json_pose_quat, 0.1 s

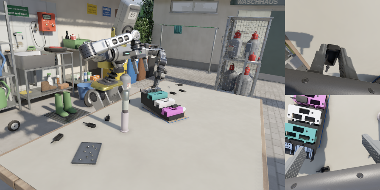R 385 -241 288, 34 0 -94, 0 -100 0, 110. L 277 212 71, -12 -22 -97, 89 -47 -1, 25. Base. Camera 960 -1260 526, -46 83 -32, 86 50 7
{"right": {"position": [0.385, -0.241, 0.288], "rotation": [0.000, -0.985, -0.001, -0.171], "gripper": 0.110}, "left": {"position": [0.277, 0.212, 0.071], "rotation": [0.065, 0.849, 0.513, -0.112], "gripper": 0.025}, "base": [0.000, 0.000, 0.000]}

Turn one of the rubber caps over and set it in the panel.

{"right": {"position": [0.385, -0.240, 0.288], "rotation": [0.004, -0.985, 0.000, -0.170]}, "left": {"position": [0.277, 0.211, 0.072], "rotation": [0.068, 0.851, 0.509, -0.113], "gripper": 0.000}}
